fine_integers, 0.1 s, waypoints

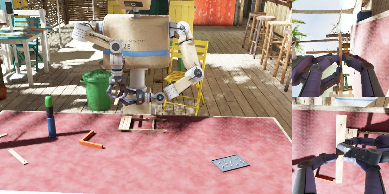R 348 -80 152, 1 0 -100, 0 100 0, 12, tips 0 -15 130, 0 13 130. L 320 -75 157, 1 -100 0, 0 0 -100, 0, tips 0 9 143, 0 -7 143. Base. Camera 1978 175 828, -93 -5 -37, -6 100 0
34781,-8018,15188,36,31360,7,1208,0,-1543,12963,0,1325,13017,32017,-7519,15724,-89,22156,-22160,1,0,935,14335,0,-727,14310,0,0,0

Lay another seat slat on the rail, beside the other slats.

34775,-8050,15099,169,31386,-51,0,0,-1440,12960,0,1225,13015,32017,-7521,15724,-58,22288,-22149,0,0,-791,13428,0,1669,12968,-2,-7,0
